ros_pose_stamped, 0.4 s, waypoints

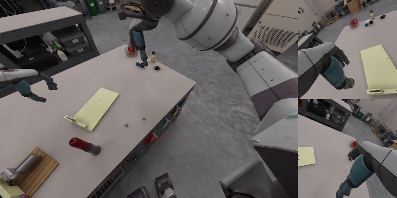R 639 -172 344, 0 0 -100, 100 0 0, 119, tips 21 -13 152, 30 130 154, 6 130 155. L 697 300 225, 0 -5 -100, -87 49 -3, 54, tips 22 -21 153, 30 -95 155, 6 -94 154. Base. Head -24 54. Camera 209 -30 601, 54 -24 -81, -41 -91 0
right_pose: {position: {x: 0.6394, y: -0.1720, z: 0.3442}, orientation: {x: -0.707, y: -0.707, z: -0.001, w: 0.000}}
right_gripper: {position: 0.1190}
right_thumb: {thumb_x: 0.0213, thumb_y: -0.0135, thumb_z: 0.1519}
right_index: {index_x: 0.0300, index_y: 0.1296, index_z: 0.1536}
right_middle: {middle_x: 0.0057, middle_y: 0.1303, middle_z: 0.1545}
left_pose: {position: {x: 0.6965, y: 0.3001, z: 0.2253}, orientation: {x: 0.505, y: -0.863, z: 0.021, w: 0.011}}
left_gripper: {position: 0.0535}
left_thumb: {thumb_x: 0.0216, thumb_y: -0.0205, thumb_z: 0.1532}
left_index: {index_x: 0.0297, index_y: -0.0945, index_z: 0.1549}
left_middle: {middle_x: 0.0059, middle_y: -0.0944, middle_z: 0.1545}
base: {forward: 0.0000, left: 0.0000, turn_left: 0.000}
head: {pan: -0.418, tilt: 0.942}

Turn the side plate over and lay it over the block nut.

right_pose: {position: {x: 0.6395, y: -0.1721, z: 0.3440}, orientation: {x: -0.707, y: -0.707, z: 0.000, w: 0.000}}
left_pose: {position: {x: 0.6690, y: 0.3148, z: 0.1698}, orientation: {x: 0.413, y: -0.905, z: 0.042, w: 0.096}}
left_gripper: {position: 0.0473}
left_thumb: {thumb_x: 0.0216, thumb_y: -0.0255, thumb_z: 0.1528}
left_index: {index_x: 0.0297, index_y: -0.0889, index_z: 0.1544}
left_middle: {middle_x: 0.0059, middle_y: -0.0910, middle_z: 0.1545}
base: {forward: 0.0000, left: 0.0001, turn_left: 0.000}
head: {pan: -0.416, tilt: 0.942}
